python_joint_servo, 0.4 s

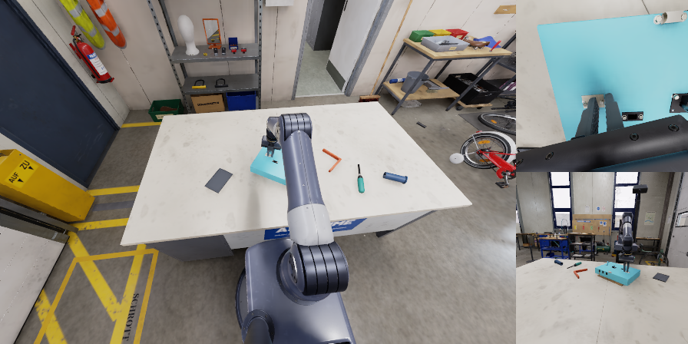R joints 1 77 43 2 59 -163, 686 3 79, 1 4 -100, -32 -95 -4, 13. Torso joints 587. Base. Head -6 54. Camera 11 146 843, 59 -6 -81, -10 -99 0
arm.servo_j([0.009, 1.335, 0.758, 0.043, 1.029, -2.843])
arm.gripper.move(0.013)
torso.move(0.587)
base.move(0.000, 0.000, 0.000)
head.move(-0.103, 0.941)

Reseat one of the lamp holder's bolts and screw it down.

arm.servo_j([0.007, 1.359, 0.751, 0.032, 1.015, -2.836])
torso.move(0.586)
